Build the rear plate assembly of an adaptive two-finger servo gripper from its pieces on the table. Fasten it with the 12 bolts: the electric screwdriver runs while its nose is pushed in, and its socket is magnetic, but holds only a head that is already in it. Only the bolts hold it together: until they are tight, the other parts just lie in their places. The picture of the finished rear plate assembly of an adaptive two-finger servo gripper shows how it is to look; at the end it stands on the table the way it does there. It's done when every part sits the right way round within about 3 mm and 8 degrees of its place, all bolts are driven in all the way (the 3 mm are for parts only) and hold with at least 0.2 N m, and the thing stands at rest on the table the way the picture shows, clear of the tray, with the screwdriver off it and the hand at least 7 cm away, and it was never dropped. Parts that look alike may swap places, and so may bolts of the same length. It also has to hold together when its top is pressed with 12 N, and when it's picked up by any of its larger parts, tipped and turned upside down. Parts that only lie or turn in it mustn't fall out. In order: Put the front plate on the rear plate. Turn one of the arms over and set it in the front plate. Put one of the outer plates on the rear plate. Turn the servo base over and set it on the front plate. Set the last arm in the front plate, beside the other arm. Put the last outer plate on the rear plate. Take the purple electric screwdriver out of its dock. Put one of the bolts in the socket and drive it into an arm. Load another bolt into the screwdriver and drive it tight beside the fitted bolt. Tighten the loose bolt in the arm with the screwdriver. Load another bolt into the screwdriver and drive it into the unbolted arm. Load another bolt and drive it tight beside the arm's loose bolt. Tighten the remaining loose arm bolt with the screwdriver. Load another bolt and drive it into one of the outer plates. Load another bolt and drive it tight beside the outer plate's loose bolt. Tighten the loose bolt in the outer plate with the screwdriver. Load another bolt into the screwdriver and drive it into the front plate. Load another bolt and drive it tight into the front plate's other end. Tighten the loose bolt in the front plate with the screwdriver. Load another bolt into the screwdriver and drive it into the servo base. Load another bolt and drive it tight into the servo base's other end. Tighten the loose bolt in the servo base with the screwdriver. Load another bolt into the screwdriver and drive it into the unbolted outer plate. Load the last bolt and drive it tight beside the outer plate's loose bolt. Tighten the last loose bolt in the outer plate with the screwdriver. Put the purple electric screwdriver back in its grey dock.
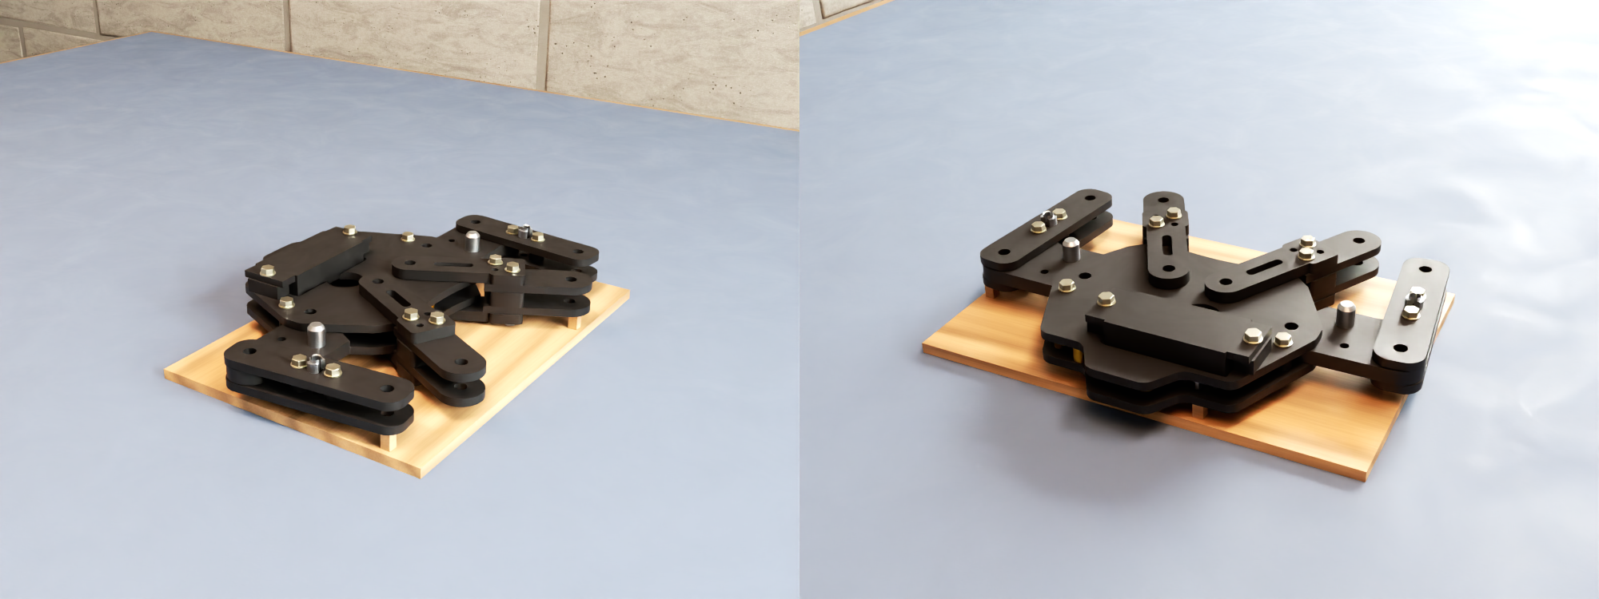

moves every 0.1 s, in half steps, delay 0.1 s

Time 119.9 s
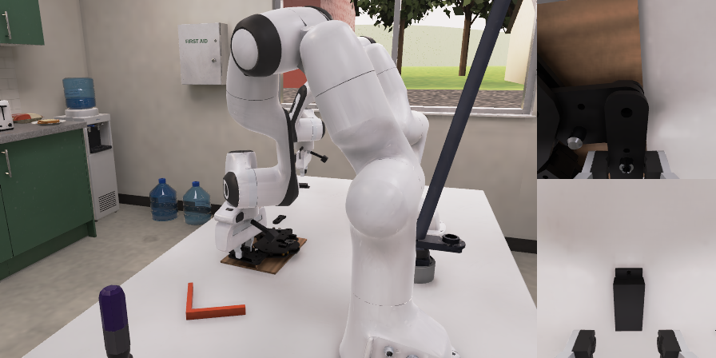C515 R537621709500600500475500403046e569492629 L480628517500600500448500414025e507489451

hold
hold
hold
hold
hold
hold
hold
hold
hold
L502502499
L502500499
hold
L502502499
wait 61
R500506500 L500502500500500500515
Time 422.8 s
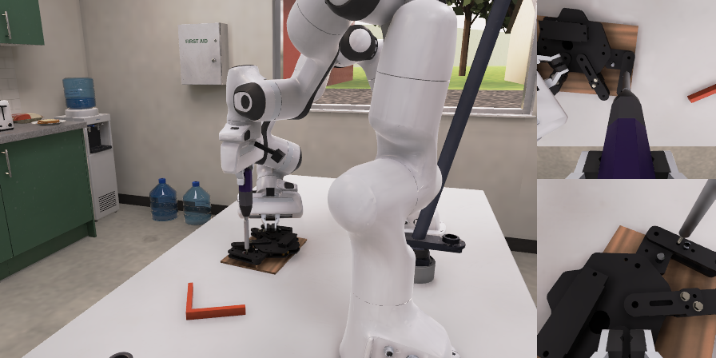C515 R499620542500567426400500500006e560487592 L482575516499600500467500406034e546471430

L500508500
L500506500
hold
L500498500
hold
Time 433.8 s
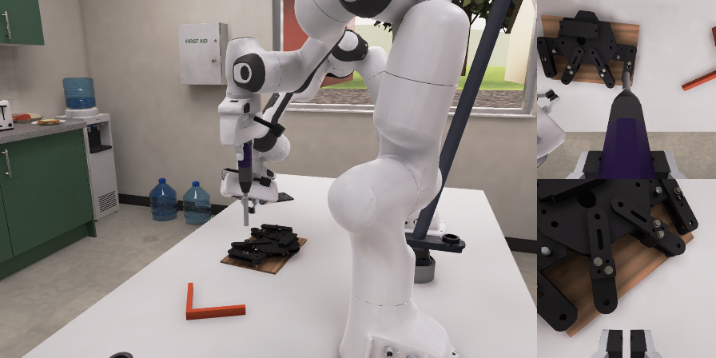C515 R481615567501582443420466450006e562493621 L482558518499600500467500406034e550471426

R449502575512450532500 L502474521
R455502576512450532500 L502476524
R462500577512450530500 L502480524
R471498577511450528500 L500482525
R476498574512448527500 L501484527
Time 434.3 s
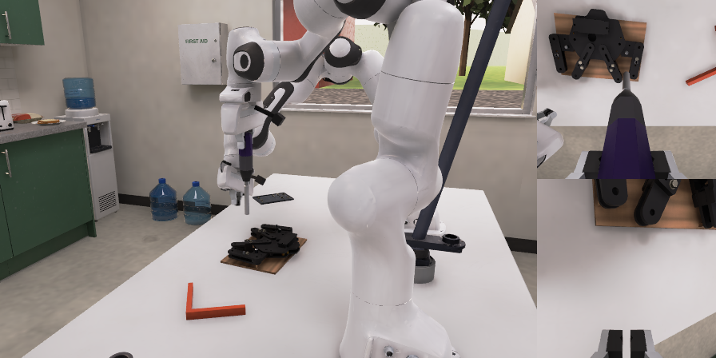C515 R469615588501588453466456417006e561498627 L483552524499600500467500406034e549471428

R487498573512448527500 L500486530
R496500573513446525500 L500490530
R504500575512446523500 L500492530
R505498572512446523503 L501494531
R508500575511446521500 L504494532
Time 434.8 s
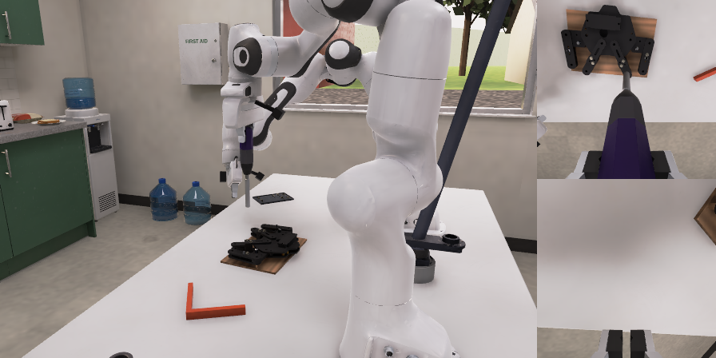C515 R467615608500593464522465409006e564500633 L483550532499600500467500406034e545471432

R510500574512444518500 L503496530
R517500575512444518500e526504527 L503496530
R523500574513444516500 L500498530
R532500573512442514500 L501498531
R536498572512442514500 L500500530
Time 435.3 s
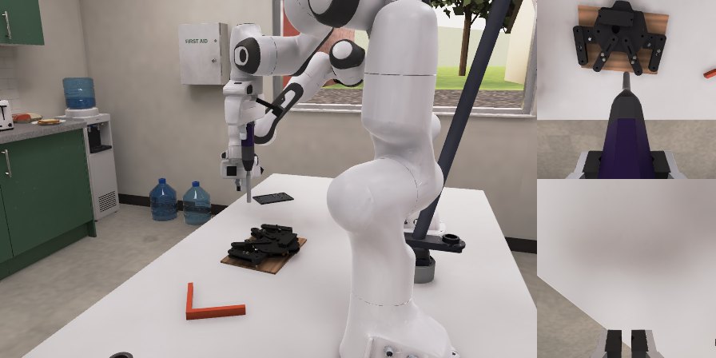C515 R472615628500597475572482433007e570500640 L483549541499600500467500406034e542472438

R544500574512442514500 L503498530
R549500571513442511500 L503498530
R556502570514442509500 L504496532
R559502573513442507500 L504498532
R562504574512442505500e550492517 L504498532
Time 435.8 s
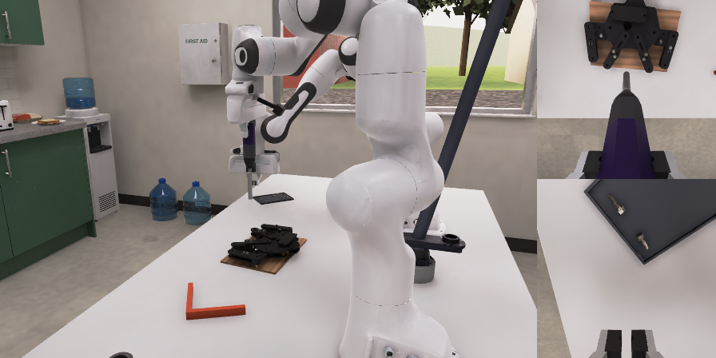C515 R485615647500599487598498481007e580497644 L484549549499600500467500406034e538474443

R561504572512442505500 L501498531
R559510568511444503500 L501496531
R555518568511446503500 L501496531
R544528553509456500500 L501498531
R530536534506472499500 L501498531
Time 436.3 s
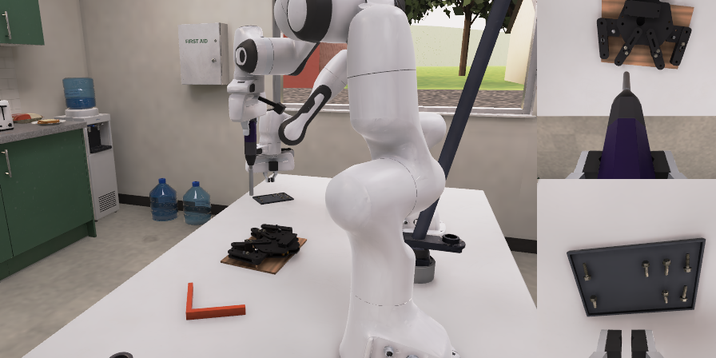C515 R501618666500600498594501534007e592496648 L484549557499600500467500406034e534477449

R513538516503484501500 L501498531
R506534508 L501496531
R501526502 L500498530
R500518500 L503498530
R502512499 L503498528
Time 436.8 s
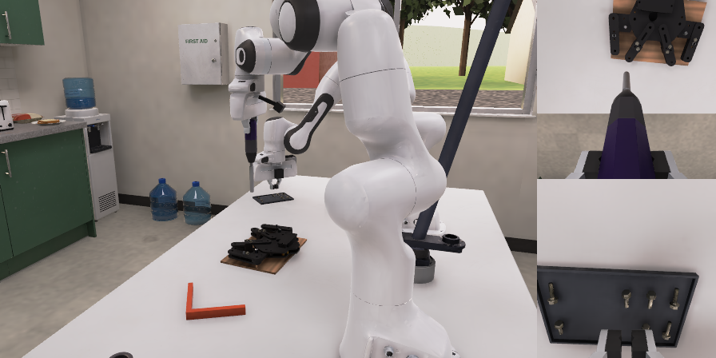C515 R503626670500600499590500544007e592501652 L484549566499600500467500406034e530480455

L502498521
R500500500502500499500 L500498513
L503498510
L501496506
hold
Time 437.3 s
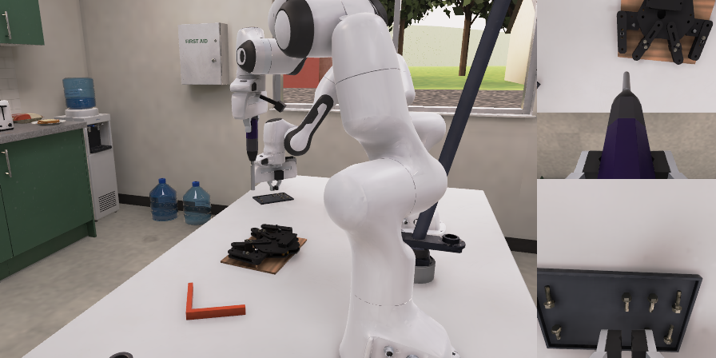C515 R504627670500600500590500544007e591501652 L485549570499600500467500406034e529483459

R500500500
L500498500
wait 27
R500502500
R500510500
R500522500
R500524500
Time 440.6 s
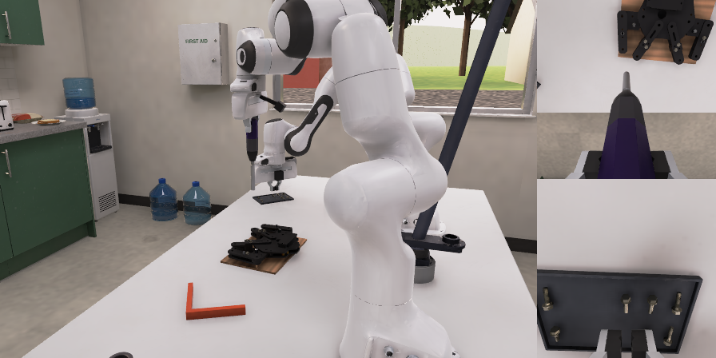C515 R504628670500600500590500544007e591502653 L485549570499600500467500406034e529483459

R498520501
R498514501
R500512500
R501510502
R500508500
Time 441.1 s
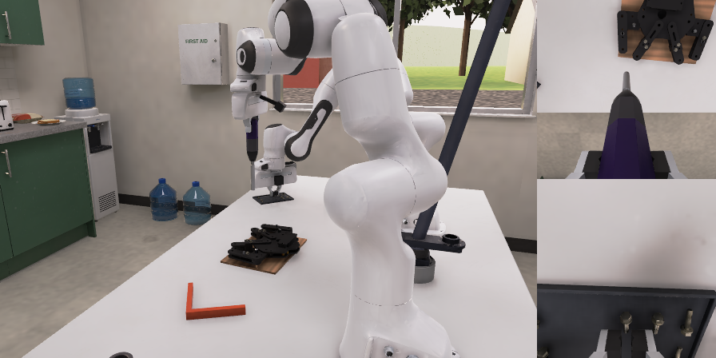C515 R503633670500600500590500544007e589505655 L485549570499600500467500406034e529483459

R500504500
R499504498
R500504500
hold
R498500501
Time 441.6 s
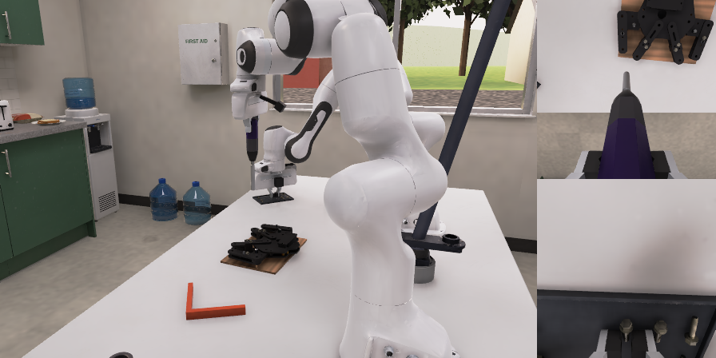C515 R503635670500600500590500544007e588506655 L485549570499600500467500406034e529483459

R500500500500500500497
hold
hold
hold
hold
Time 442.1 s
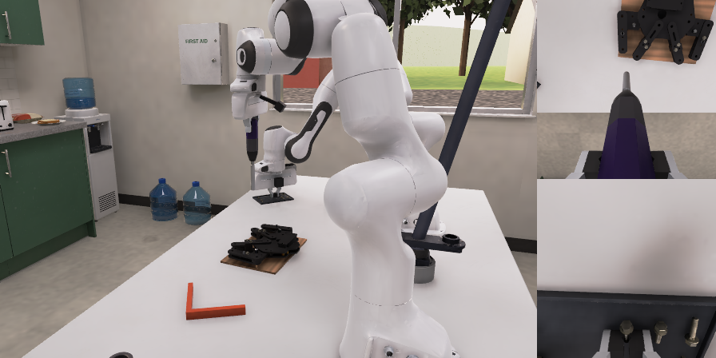C515 R503635670500600500590500544003e588506655 L485549570499600500467500406034e529483459

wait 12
R500498500
R498486501
R497468499
R499444498498502501500e524470485
R500430496498506501500
R500436487492526502500
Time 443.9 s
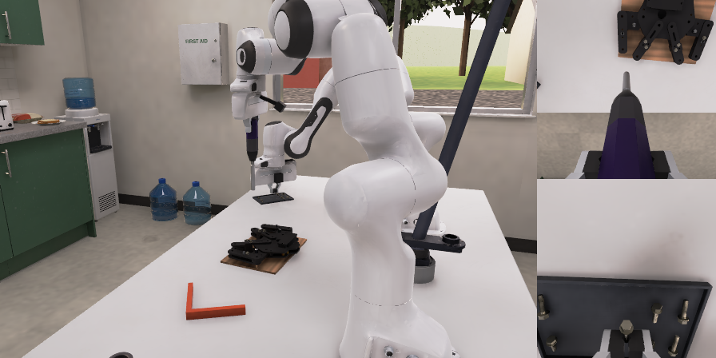C515 R503628670500600500590500543003e591502653 L485549571499600500467500406034e529483459

R494452467481546503500 L500498500
R495470462476560502500
R494478458475562500500
R495486457476562497500
R496488459475560495500
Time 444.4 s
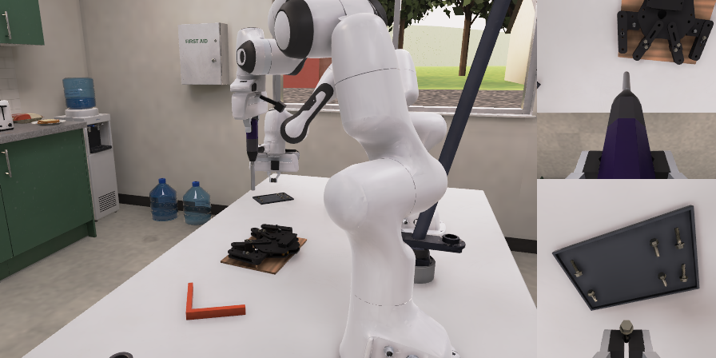C515 R502616662495599486600505502003e596495648 L485549570499600500467500406034e529483459

R496488459474558494500e513500502
R497486461473558492500
R496486459472558490500
R494486460473556487500
R496488459471556484500
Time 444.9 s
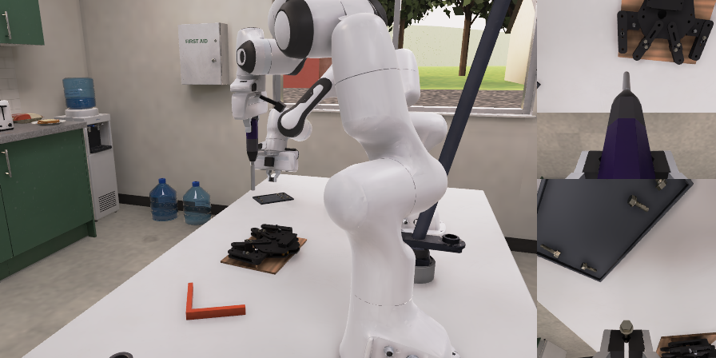C515 R501613651488594467585492448003e599494647 L485549570499600500467500406034e529483459

R495488457470554482500
R496488459469552480500
R495488457468552478500
R494488458467552477500
R493488461466550475500
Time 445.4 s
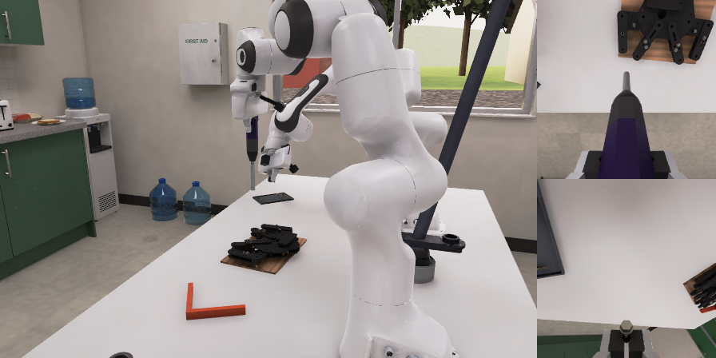C515 R500609639482584449544461419003e599493647 L485549570499600500467500406034e529483459

R494490460465546473500
R494492460466544470500
R494496460465544469500
R494496460464544467500
R497498461463540465500
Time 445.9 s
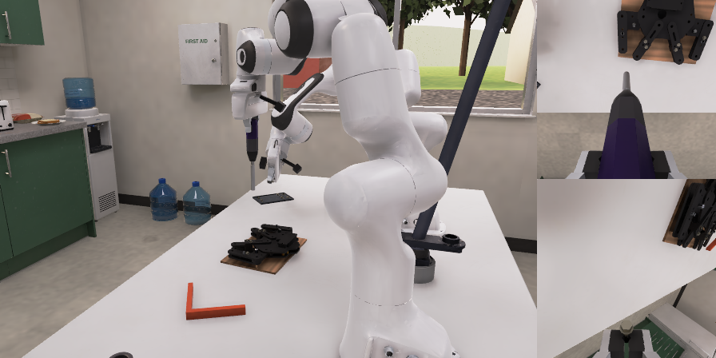C515 R498607628476571434492431428003e599494647 L485549570499600500467500406034e529483459

R497498461465538464500e496514514
R495500462464536462500
R496500459463534461500
R495500462462532459500
R495498462462532459500
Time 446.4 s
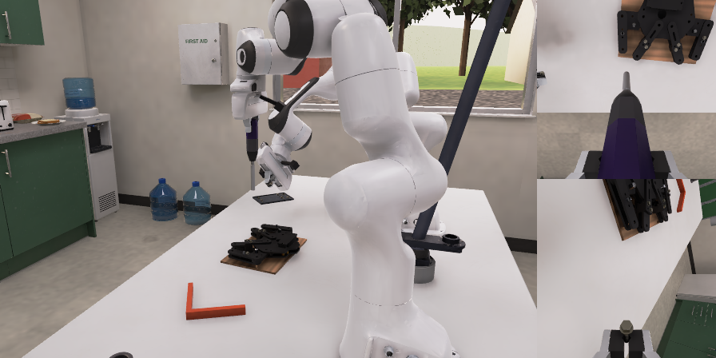C515 R497607617472555421445424466003e597497650 L485549570499600500467500406034e529483459

R494498460461530457500
R494498460460526455500
R495498462460522455500
R494498460460522455500 L501498502
R494498455459518454500 L506496515
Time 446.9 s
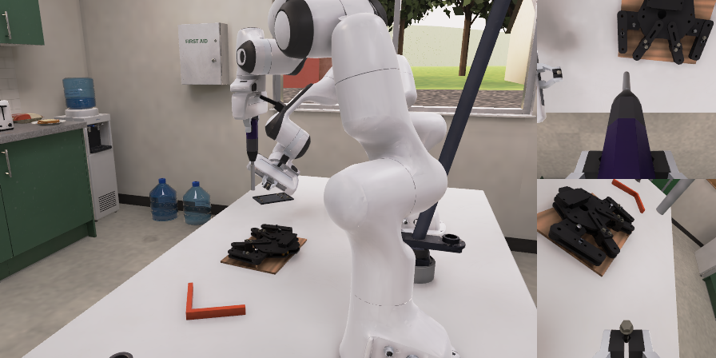C515 R495606607469537412414450510003e593501653 L485549570499600500467500406034e529483459

R493498454462516454500e485526515 L511496533
R492498450468512461500 L515498544
R490496447472508469500 L516500546
R488496452482504480500 L513500541
R489498463490504490500 L512498532
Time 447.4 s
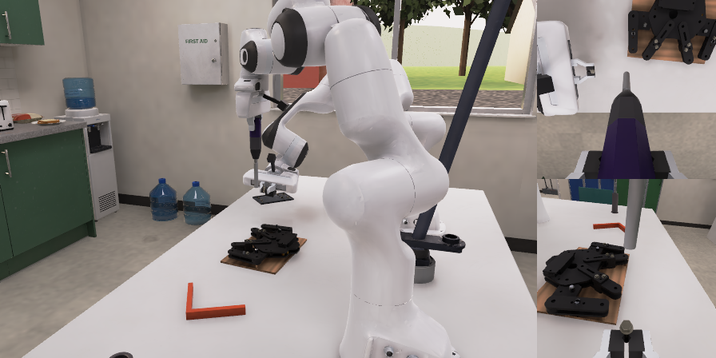C515 R493605594467519408406494532003e588507656 L488549579499600500467500406034e527487466

R491498471 L508496523
R493498479500500500500 L508498519
R494496485 L507498512
R497498490 L505498509
hold
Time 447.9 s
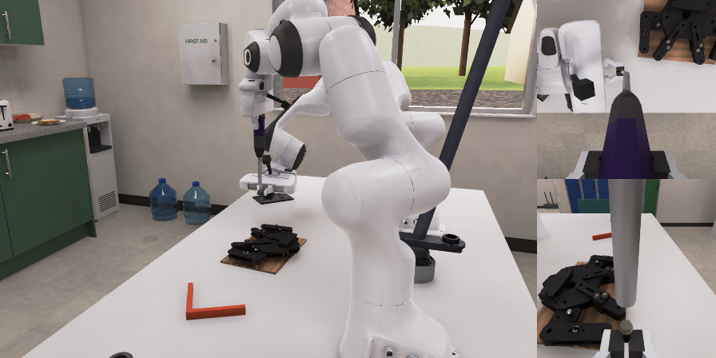C515 R491605586467517407406500534003e585509655 L490549585499600500467500406034e526491471

hold
hold
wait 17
L500500500
L501506502
L501512502
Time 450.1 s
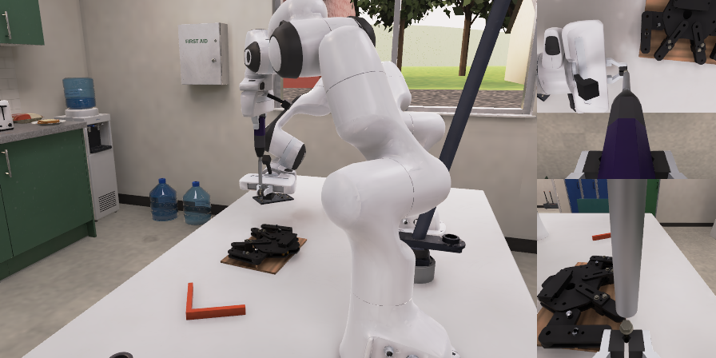C515 R491605586467517407406500534003e584509655 L490549586499600500467500406034e526491471

L500514500
L500510500
L500508500
L500506500
L500504500
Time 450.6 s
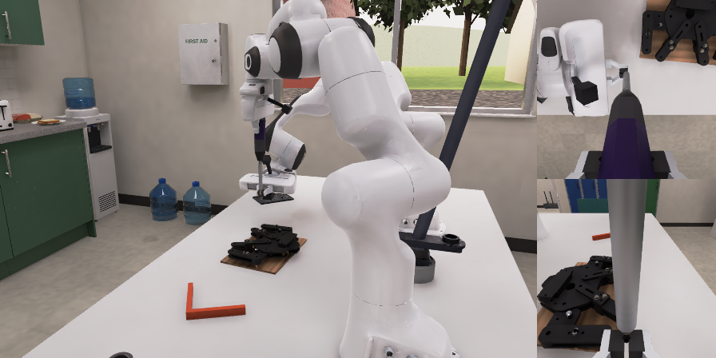C515 R491605586467517407406500534003e584509655 L491553586499600500467500406034e526492471

L500504500
L500508500
L500510500
L500510500
L499510498
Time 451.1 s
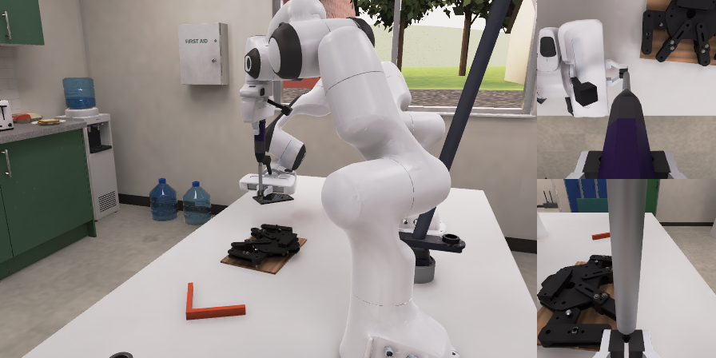C515 R491605586467517407406500534003e584509655 L491554586499600500467500406034e526492471

R499496498500500500490
hold
R500496500
hold
hold
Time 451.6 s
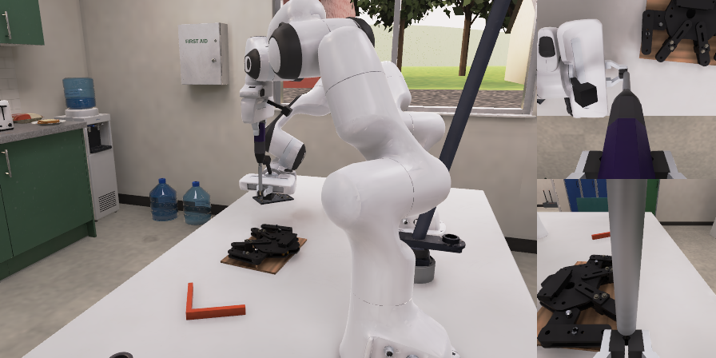C515 R491605585467517407406500534002e584509655 L490554586499600500467500406034e526492471

hold
hold
hold
hold
hold
hold
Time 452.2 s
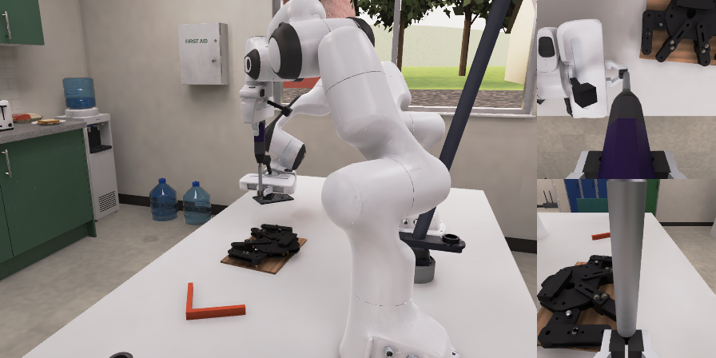C515 R491605586467517407406500534002e584509655 L490554586499600500467500406034e526492471

hold
hold
hold
hold
hold
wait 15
